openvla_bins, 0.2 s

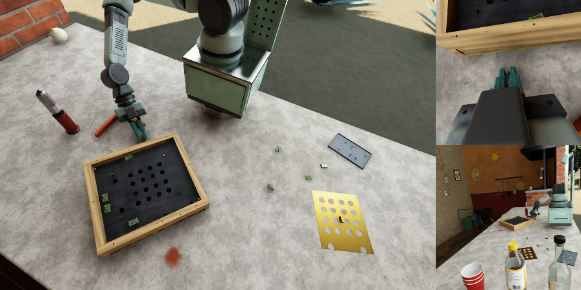R -289 -34 747, 28 90 33, -86 39 -33, 11. Camera 644, 6 -54 -84

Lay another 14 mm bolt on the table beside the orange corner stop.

128 128 128 128 128 128 57
